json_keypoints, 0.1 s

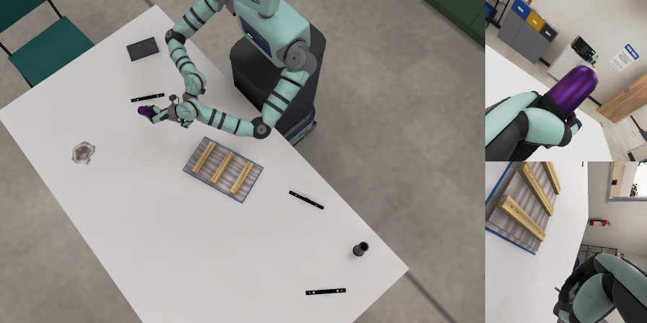R 567 22 162, 63 -28 -73, 40 92 0, 0, tips 15 34 90, 16 45 91, 6 36 58. L 657 -62 299, 21 -97 -12, -93 -23 28, 0, tips 30 -50 88, 16 -29 66, 5 -26 63. Base. Camera 833 875 1909, -19 -29 -94, -76 65 -5
{"right": {"points": [491.8, 54.7, 249.1, 563.4, 12.4, 162.0, 571.4, 30.7, 162.0], "thumb": [14.7, 34.2, 89.8], "index": [15.8, 44.5, 91.1], "middle": [5.8, 36.2, 58.3]}, "left": {"points": [632.0, 54.3, 313.5, 647.6, -64.5, 301.5, 666.3, -59.8, 295.9], "thumb": [30.1, -50.2, 88.1], "index": [16.5, -29.5, 66.1], "middle": [4.6, -26.5, 63.2]}, "base": [0.0, 0.0, 0.000]}

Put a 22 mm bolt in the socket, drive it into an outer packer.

{"right": {"points": [491.5, 54.7, 249.2, 563.1, 12.4, 162.2, 571.2, 30.7, 162.2], "thumb": [14.7, 35.7, 88.7], "index": [16.0, 43.2, 90.4], "middle": [5.8, 36.3, 58.4]}, "left": {"points": [630.4, 53.8, 312.6, 646.0, -64.9, 299.9, 664.6, -60.1, 294.4], "thumb": [28.7, -63.2, 80.1], "index": [17.5, -38.5, 42.1], "middle": [5.6, -36.4, 43.2]}, "base": [0.0, -0.2, 0.000]}
